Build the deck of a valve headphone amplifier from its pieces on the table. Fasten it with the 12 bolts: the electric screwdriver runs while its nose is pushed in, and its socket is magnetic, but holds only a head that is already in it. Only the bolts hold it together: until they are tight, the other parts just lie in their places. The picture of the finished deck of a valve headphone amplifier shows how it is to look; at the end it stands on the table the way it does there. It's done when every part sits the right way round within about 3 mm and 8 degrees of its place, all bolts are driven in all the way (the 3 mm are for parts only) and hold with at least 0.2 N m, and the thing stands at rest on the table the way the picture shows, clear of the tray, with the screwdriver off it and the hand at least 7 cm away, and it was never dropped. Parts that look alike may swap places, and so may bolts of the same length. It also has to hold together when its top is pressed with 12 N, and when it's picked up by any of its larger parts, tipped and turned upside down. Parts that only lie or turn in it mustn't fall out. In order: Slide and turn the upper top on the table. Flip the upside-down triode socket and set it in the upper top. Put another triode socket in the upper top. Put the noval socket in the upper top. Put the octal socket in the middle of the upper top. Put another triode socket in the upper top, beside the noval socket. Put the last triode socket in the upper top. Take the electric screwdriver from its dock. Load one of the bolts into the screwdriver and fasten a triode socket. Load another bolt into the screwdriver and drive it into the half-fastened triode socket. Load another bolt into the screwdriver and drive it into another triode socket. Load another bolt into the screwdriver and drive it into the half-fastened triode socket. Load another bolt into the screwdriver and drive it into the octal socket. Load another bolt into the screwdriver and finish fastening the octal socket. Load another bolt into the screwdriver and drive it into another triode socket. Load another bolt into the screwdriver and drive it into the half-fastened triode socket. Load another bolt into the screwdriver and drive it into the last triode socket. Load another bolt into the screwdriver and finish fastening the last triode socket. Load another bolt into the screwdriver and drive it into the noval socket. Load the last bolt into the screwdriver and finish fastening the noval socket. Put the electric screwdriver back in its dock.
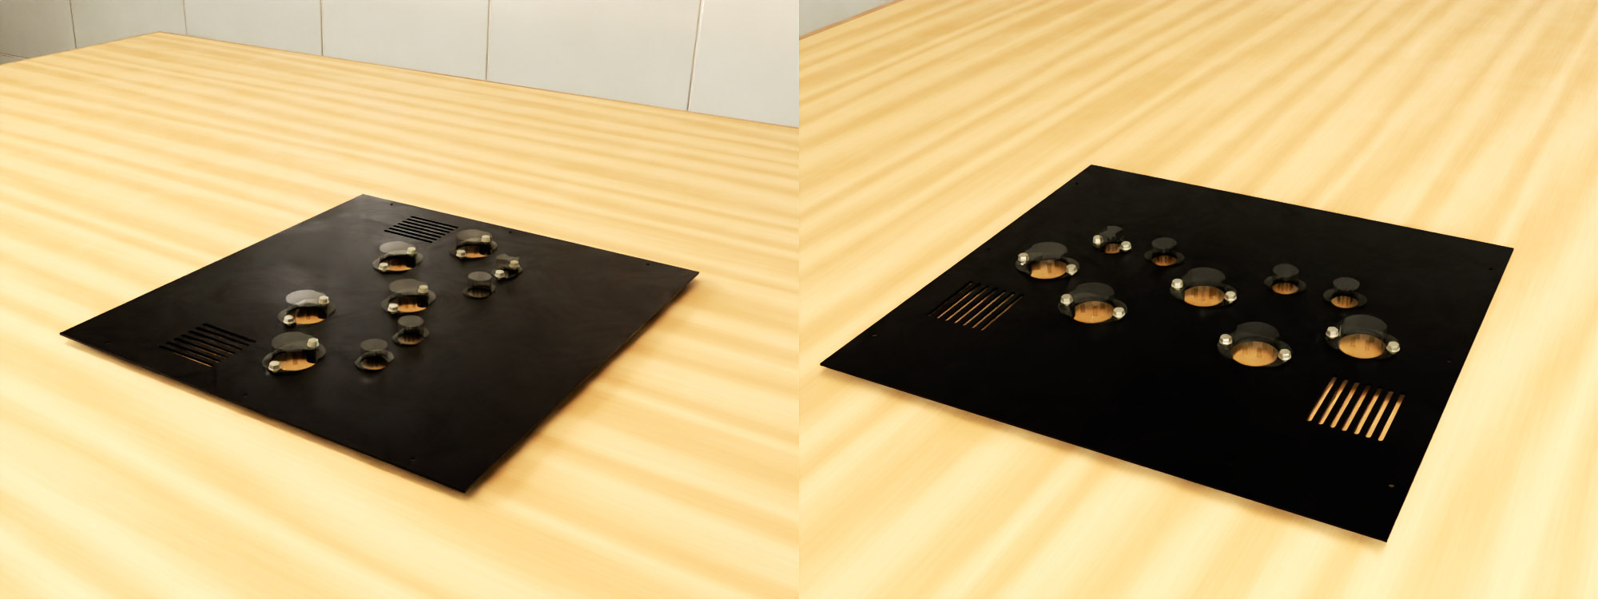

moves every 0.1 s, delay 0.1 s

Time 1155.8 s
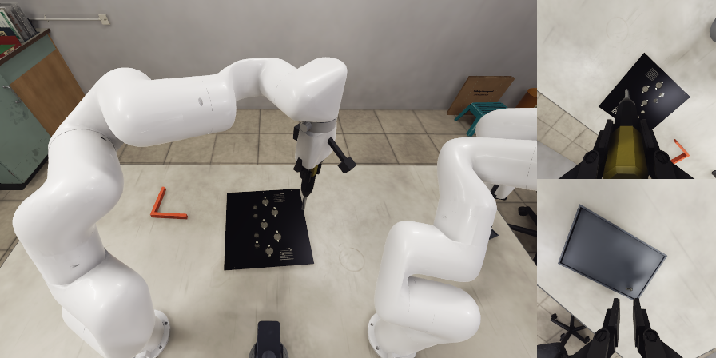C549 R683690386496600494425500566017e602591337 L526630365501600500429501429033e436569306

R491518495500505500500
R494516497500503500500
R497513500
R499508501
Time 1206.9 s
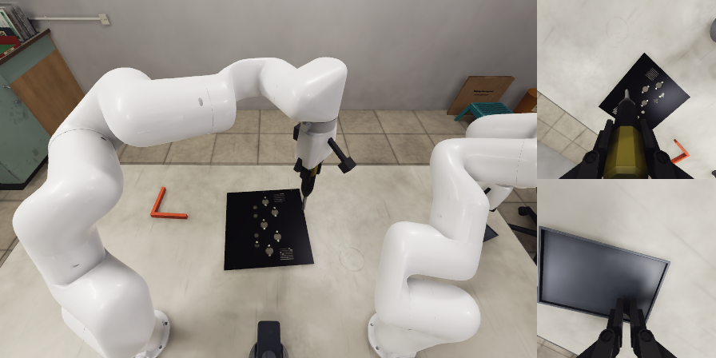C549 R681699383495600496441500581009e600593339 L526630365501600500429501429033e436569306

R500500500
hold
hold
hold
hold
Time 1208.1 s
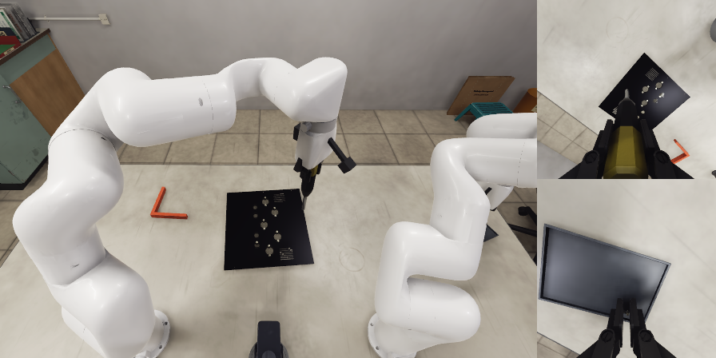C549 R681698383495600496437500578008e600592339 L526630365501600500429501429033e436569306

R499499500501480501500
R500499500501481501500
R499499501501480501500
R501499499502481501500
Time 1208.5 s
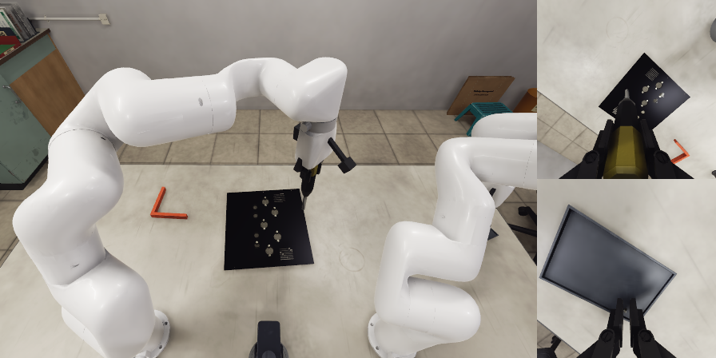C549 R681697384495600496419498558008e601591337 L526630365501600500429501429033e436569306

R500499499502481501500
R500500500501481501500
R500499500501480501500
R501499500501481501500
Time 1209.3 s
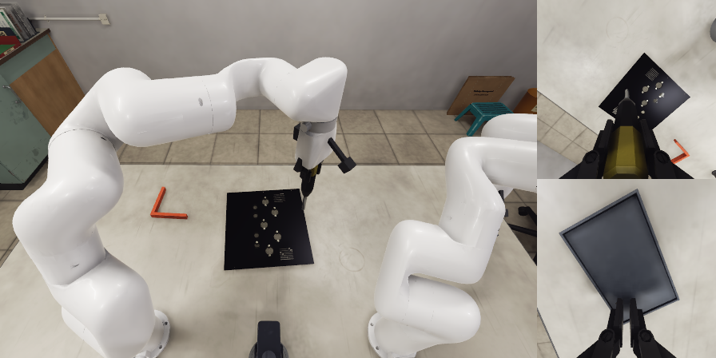C549 R681697383495600496400495507008e604589334 L526630365501600500429501429033e436569306

R499500500501480501500
R500500500501480501500
R501499500501481501500
R500499501502481500500
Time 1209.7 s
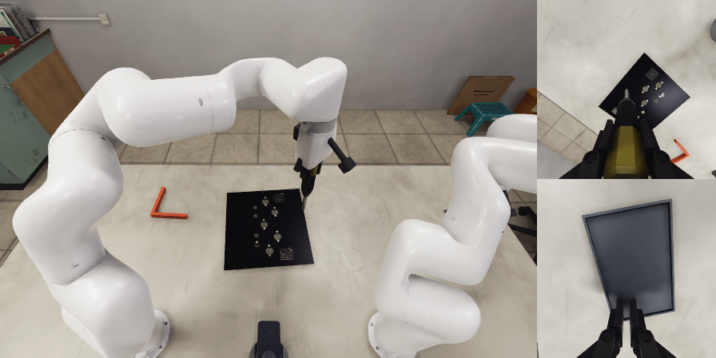C549 R681697383494600496403493478008e605588333 L526630365501600500429501429033e436569306

R499500501502480501500
R500500499501481501500
R501499500501481501500
R500499502501481500500
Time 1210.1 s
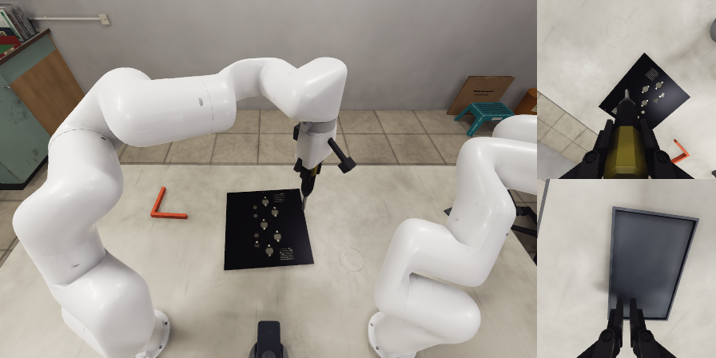C549 R681697383494600497412493453008e607587331 L526630365501600500429501429033e436569306

R501500499501480500500
R500499500502481501500
R499500500502481501500
R500499500501481501500
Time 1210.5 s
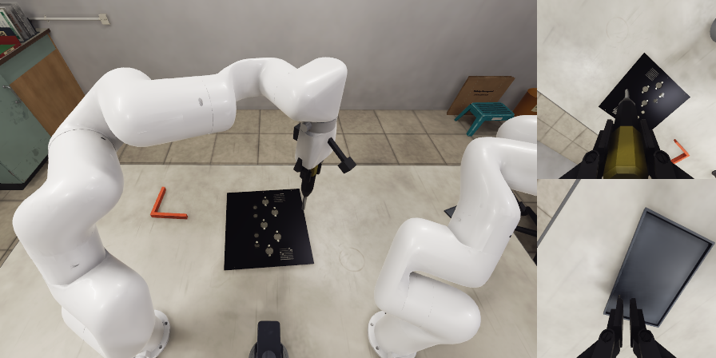C549 R681697383494600497429493430008e608587330 L526630365501600500429501429033e436569306

R499500500501480501500
R501500499501481500500
R500499499502480500500
R499499501502480501500
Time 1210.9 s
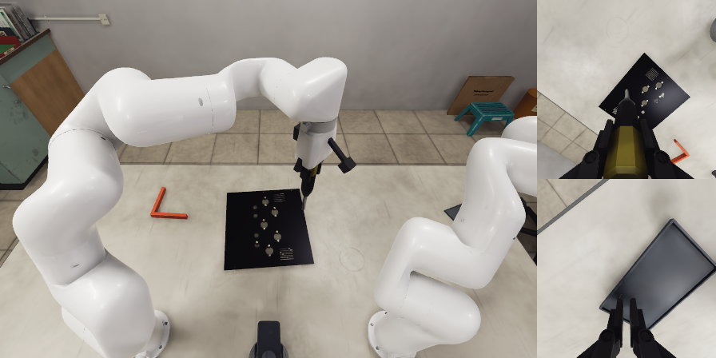C549 R681696383494600497450494413008e609586329 L526630365501600500429501429033e436569306

R501499499501481501500
R501500500501481501500
R499499501501480501500
R501499498501481500500
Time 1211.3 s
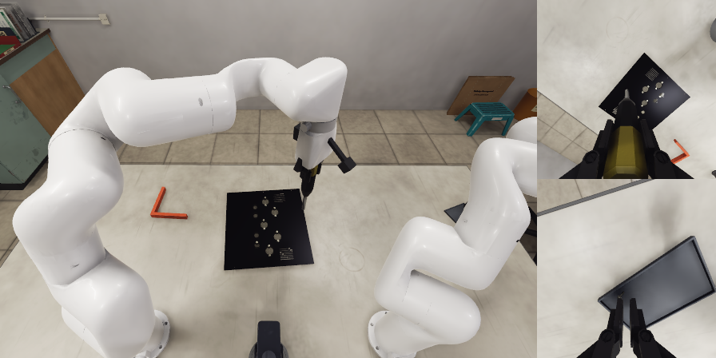C549 R681696384493600497477496403008e610586327 L526630365501600500429501429033e436569306

R500499500502481500500
R499500500502481501500
R500500499501481501500
R500499500501480501500
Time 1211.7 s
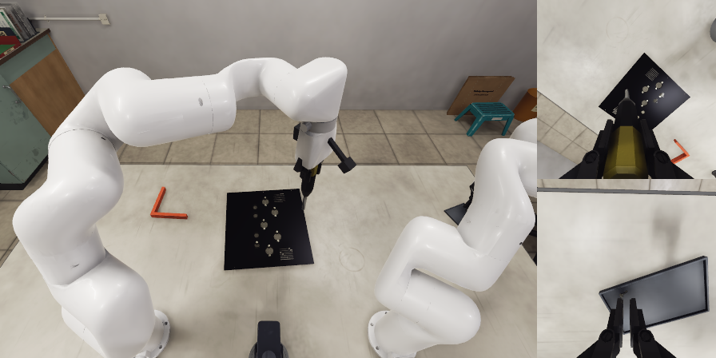C549 R681696383494600497504498400008e612585326 L526630365501600500429501429033e436569306

R499500502501480500500
R501499500502481500500
R499499500502481501500
R499499499501481501500
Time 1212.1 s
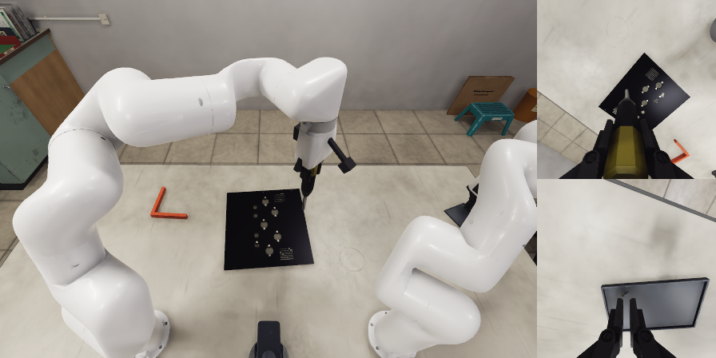C549 R681696383494600497531499405008e613585325 L526630365501600500429501429033e436569306

R500500499501481501500
R500499500501480501500
R500499499502476500500
R498500500502472500500
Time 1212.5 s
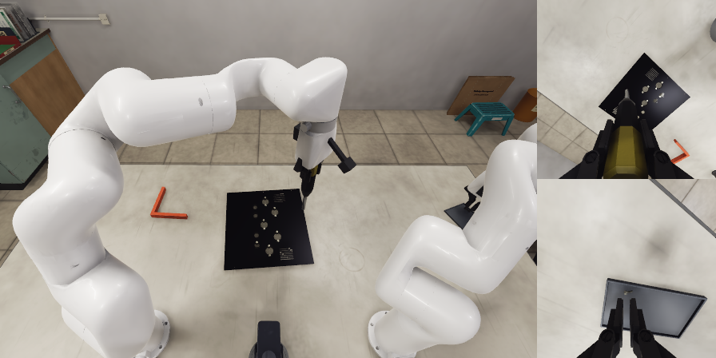C549 R681695383493600497557502418008e614584323 L526630365501600500429501429033e436569306

R498500500502468501500
R500500500502467501500
R501499500503467501500
R499500500503467501500
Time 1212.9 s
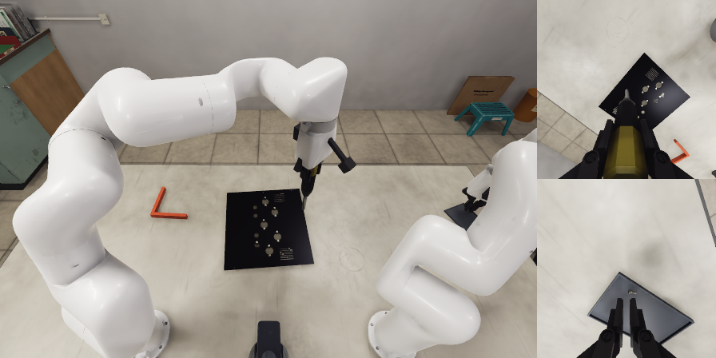C549 R681695383493600497586504449008e615584321 L526630365501600500429501429033e436569306

R499500500503467501500
R500500500502467501500
R500500500502467501500
R499500501502467501500
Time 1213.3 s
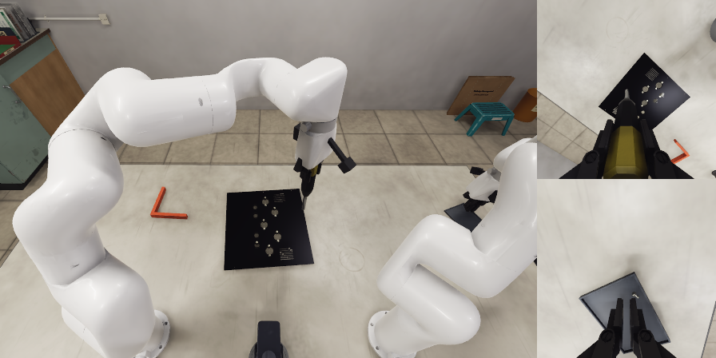C549 R681695383493600498600507494008e617584319 L526630365501600500429501429033e436569306

R499500499503467500500
R500500498503467500500
R499500499503467501500
R498501500502467501500
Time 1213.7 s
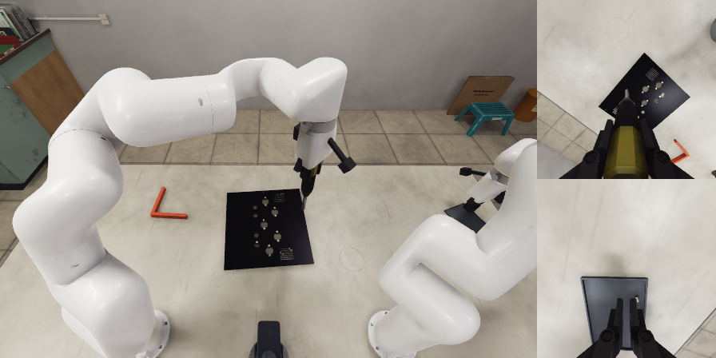C549 R680695383494600498591506541008e619583317 L526630365501600500429501429033e436569306

R499501499502467501500
R499501499502467501500
R500501499503467501500
R499501500503467500500
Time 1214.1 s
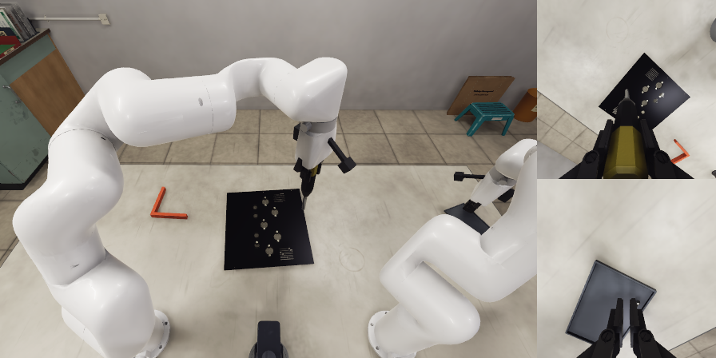C549 R680695383493600498563506578008e621583315 L526630365501600500429501429033e436569306

R499501499502466500500
R500500500502467500500
R500500500503468501500
R500501499502471501500
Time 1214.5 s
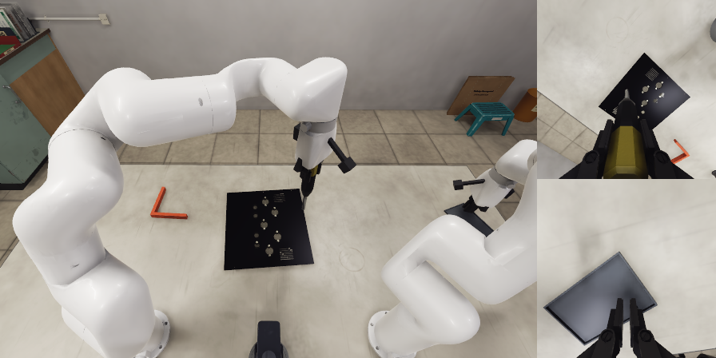C549 R679696383494600498520503598008e623584313 L526630365501600500429501429033e436569306

R499503500501481500500
R499506501501490500500
R500508499501497500500
R501508498
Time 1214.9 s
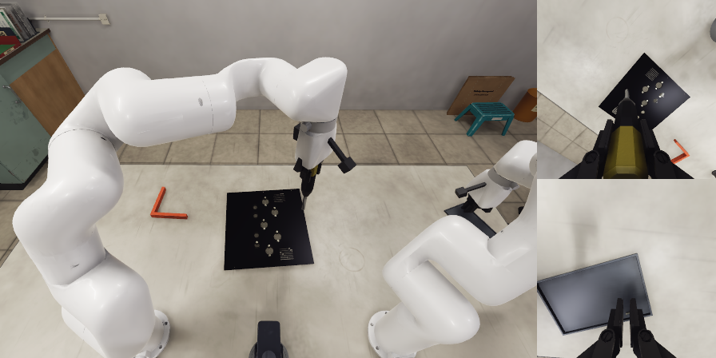C549 R679697383494600499490500600008e624584311 L526630365501600500429501429033e436569306

R499505500
R499504500
hold
R500501500500500500510
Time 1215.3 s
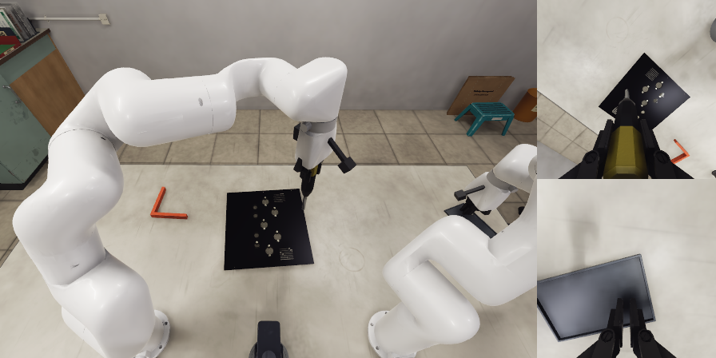C549 R679699382493600499490500599008e625585312 L526630365501600500429501429033e436569306

hold
hold
hold
R500498500
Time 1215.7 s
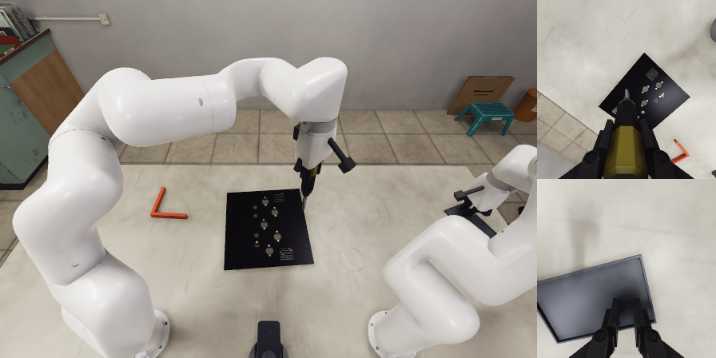C549 R679700382493600499490500599018e625585312 L526630365501600500429501429033e436569306

R500493501500499500500
R500489501500498500500
R500491501
R500497499500500500503
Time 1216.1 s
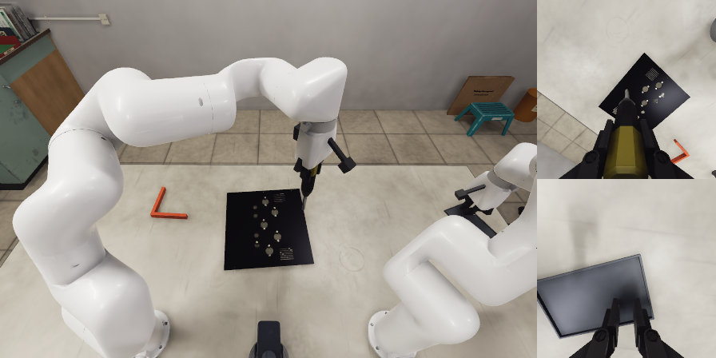C549 R679697383494600499488500599018e625584311 L526630365501600500429501429033e436569306

hold
hold
R500500501500500500494
hold
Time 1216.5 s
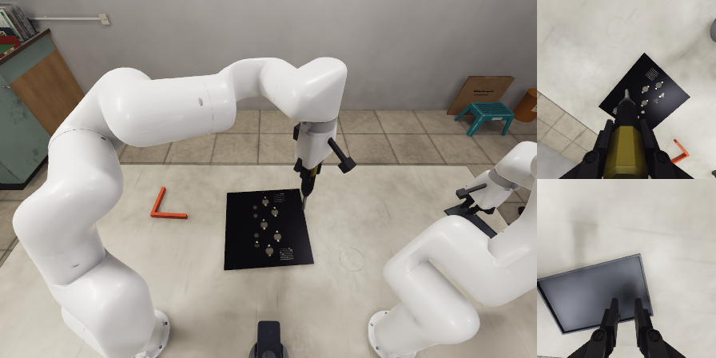C549 R679697382494600499488500599021e624584311 L526630365501600500429501429033e436569306

hold
hold
hold
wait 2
R500499500500495500500
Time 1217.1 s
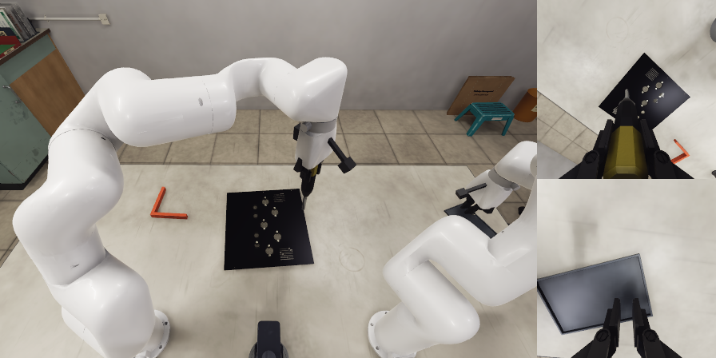C549 R679697383493600499488500599016e624584311 L526630365501600500429501429033e436569306

R500498500499486499500
R501496500499478499503
R501496501499473499503
R503495500499472500497
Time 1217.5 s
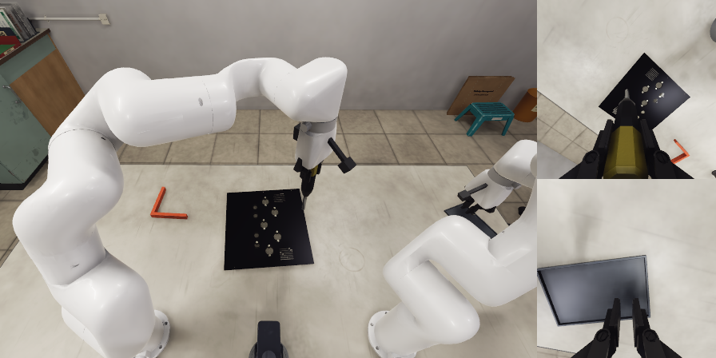C549 R679696383495600498472501596016e624584311 L526630365501600500429501429033e436569306

R501495501499472500500
R501495501499473500493
R501495502499472500500
R501495502499472500500e505502495
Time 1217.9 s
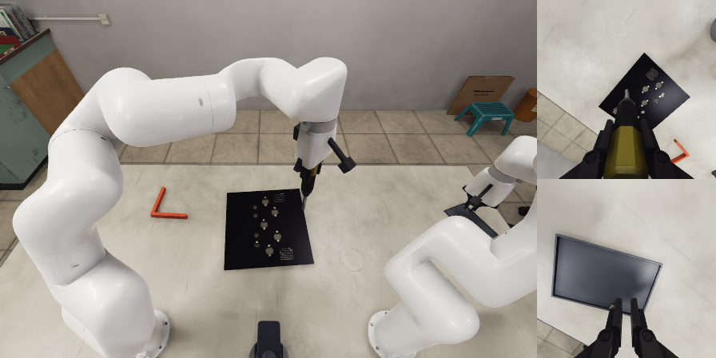C549 R680694383496600495437502577012e625584310 L526630365501600500429501429033e436569306

R500496501498472500500e517508485
R500498501498472501500e534521471
R499498502498472502500e549540460
R502495502498475501503e553559457
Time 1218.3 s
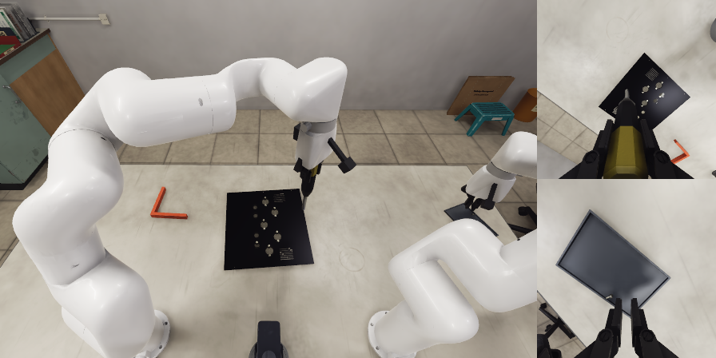C549 R679693384499600491411503546011e632588304 L526630365501600500429501429033e436569306

R500494504498478501503e552584463
R503493504499484500503e542607476
R507497499499493500495e525599490 L500499500
R509498496
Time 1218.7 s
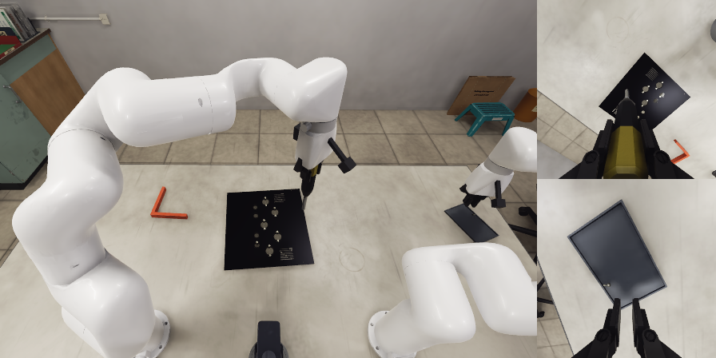C549 R679690385501599490401502514015e653620289 L526630365501600500429501429033e436569306

Re501517503
R496502502
R497502501499500500500 L500499500
hold
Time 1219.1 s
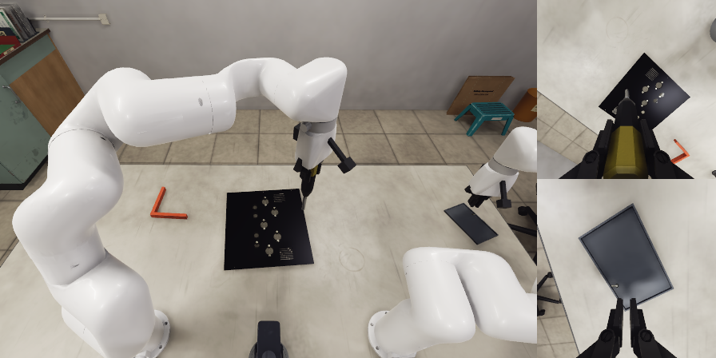C549 R681690384501599490401502514009e655634288 L526630365501600500429501429033e436569306

hold
hold
hold
hold
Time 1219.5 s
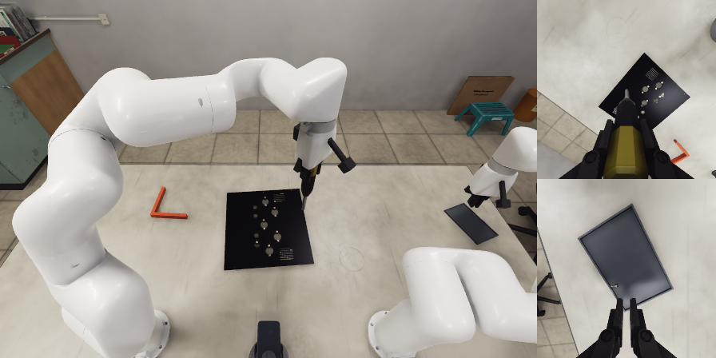C549 R681690384501599489401503515009e655633288 L526630365501600500429501429033e436569306

hold
R500500500
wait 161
R500500500500503500500
R500500499500507499500
R500500499501515498500
R500499499501521497500
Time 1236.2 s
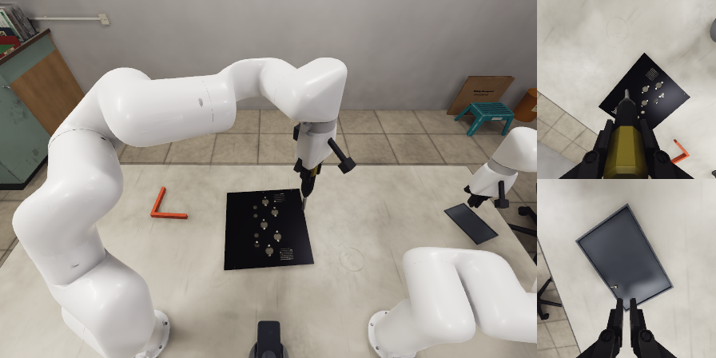C549 R681690384501599489402504521009e655633288 L526630365501600500429501429033e436569306

R501499499502527496500e500501496
R500499500502532495500
R501501499502534495500e500503495
R500499499503535495500
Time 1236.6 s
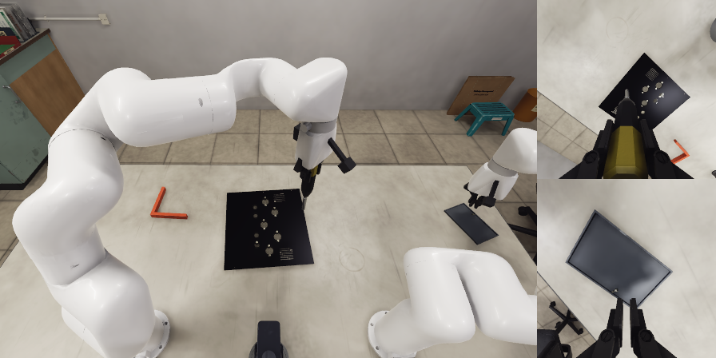C549 R681690384503600491419508558009e655633287 L526630365501600500429501429033e436569306

R501500498503535496500
R502499498503535496500e500501495
R499500500503535496500
R500501499503536496500
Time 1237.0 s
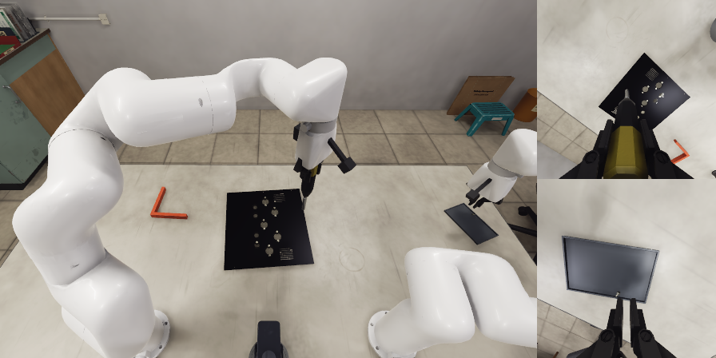C549 R681689383505600493458509590009e655633285 L526630365501600500429501429033e436569306

R501499498504535496500e500502494
R501500498504535497500
R501500498504535497500
R501499499504535497500e500502496
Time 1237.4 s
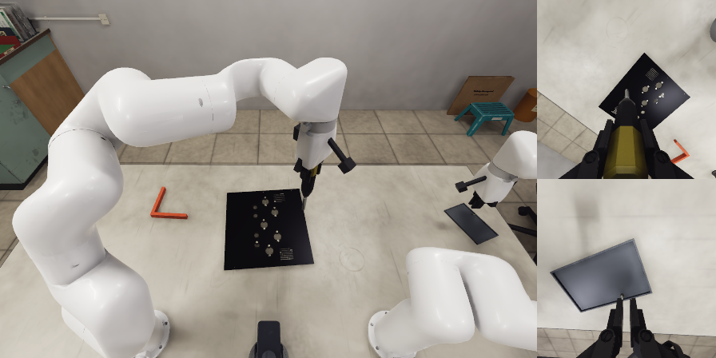C549 R682690383507600495507505600009e655634282 L526630365501600500429501429033e436569306

R501499499504535497500
R501500498505536497500
R500499499505535497500e500502495
R501500498505535497500
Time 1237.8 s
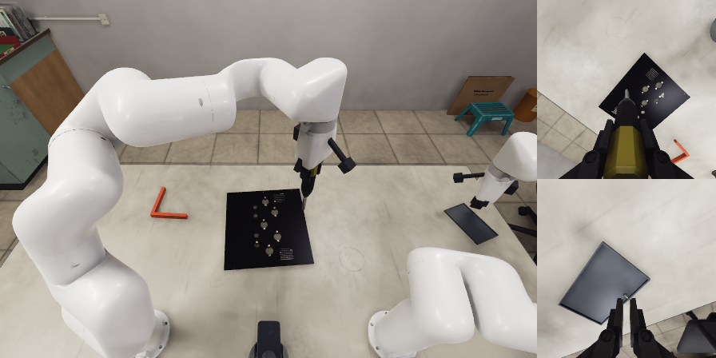C549 R682689382510599497555497584009e655634280 L526630365501600500429501429033e436569306

R500500499505534498500e500504496
R501500499505535498500
R500501499505536498500e500504496
R501500498506536498500
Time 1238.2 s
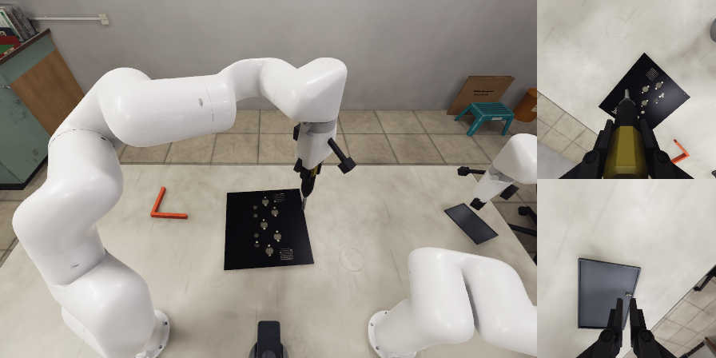C549 R683689382512599499588490547009e655635279 L526630365501600500429501429033e436569306

R500499498506535498500e500504495
R501499498506535498500
R499499500506535498500e500504497
R502499498506535499500
